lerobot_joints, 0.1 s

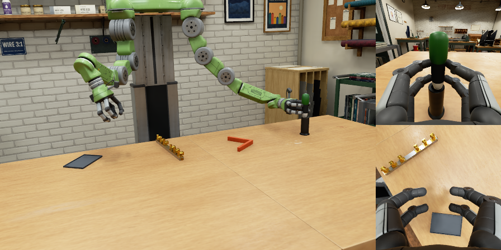R joints 32 -10 68 53 82 -142 63, 502 -335 943, 22 36 -91, 86 -51 1, 40, tips 18 -28 130, 18 28 131, -18 28 131, -18 -28 131. L joints 58 20 14 34 124 -72 -7, 570 579 892, 100 -1 2, -1 -100 -1, 22, tips 18 18 145, 18 -19 145, -18 -19 146, -18 18 145. Torso joints 732. Base. Camera 1858 -519 1242, -91 34 -25, 36 93 -5
{"right_j1.pos": 32.1, "right_j2.pos": -9.6, "right_j3.pos": 67.8, "right_j4.pos": 53.0, "right_j5.pos": 81.8, "right_j6.pos": -141.6, "right_j7.pos": 62.8, "right_grip.pos": 32, "right_thumb_x.pos": 18.4, "right_thumb_y.pos": -27.9, "right_thumb_z.pos": 130.4, "right_index_x.pos": 18.4, "right_index_y.pos": 28.1, "right_index_z.pos": 130.7, "right_middle_x.pos": -18.4, "right_middle_y.pos": 27.9, "right_middle_z.pos": 130.7, "right_ring_x.pos": -18.4, "right_ring_y.pos": -27.9, "right_ring_z.pos": 130.8, "left_j1.pos": 58.0, "left_j2.pos": 19.9, "left_j3.pos": 14.0, "left_j4.pos": 33.5, "left_j5.pos": 124.2, "left_j6.pos": -72.1, "left_j7.pos": -6.7, "left_grip.pos": 17, "left_thumb_x.pos": 18.5, "left_thumb_y.pos": 18.2, "left_thumb_z.pos": 145.4, "left_index_x.pos": 18.4, "left_index_y.pos": -19.3, "left_index_z.pos": 145.0, "left_middle_x.pos": -18.4, "left_middle_y.pos": -19.3, "left_middle_z.pos": 145.7, "left_ring_x.pos": -18.4, "left_ring_y.pos": 18.3, "left_ring_z.pos": 145.3, "t1.pos": 731.8, "forward.pos": 0.0, "left.pos": 0.0, "turn_left.pos": 0.0}

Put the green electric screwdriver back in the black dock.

{"right_j1.pos": 32.1, "right_j2.pos": -9.5, "right_j3.pos": 67.8, "right_j4.pos": 53.0, "right_j5.pos": 81.8, "right_j6.pos": -141.6, "right_j7.pos": 62.7, "right_grip.pos": 32, "right_thumb_x.pos": 18.4, "right_thumb_y.pos": -27.6, "right_thumb_z.pos": 130.4, "right_index_x.pos": 18.4, "right_index_y.pos": 28.4, "right_index_z.pos": 130.6, "right_middle_x.pos": -18.4, "right_middle_y.pos": 28.4, "right_middle_z.pos": 130.6, "right_ring_x.pos": -18.4, "right_ring_y.pos": -28.0, "right_ring_z.pos": 130.8, "left_j1.pos": 58.0, "left_j2.pos": 21.7, "left_j3.pos": 12.3, "left_j4.pos": 31.9, "left_j5.pos": 124.7, "left_j6.pos": -72.3, "left_j7.pos": -8.2, "left_grip.pos": 5, "left_thumb_x.pos": 19.0, "left_thumb_y.pos": -12.7, "left_thumb_z.pos": 127.9, "left_index_x.pos": 17.4, "left_index_y.pos": 23.7, "left_index_z.pos": 119.0, "left_middle_x.pos": -19.4, "left_middle_y.pos": 25.7, "left_middle_z.pos": 116.7, "left_ring_x.pos": -19.4, "left_ring_y.pos": -26.7, "left_ring_z.pos": 114.3, "t1.pos": 731.9, "forward.pos": 0.0, "left.pos": 0.2, "turn_left.pos": 0.0}
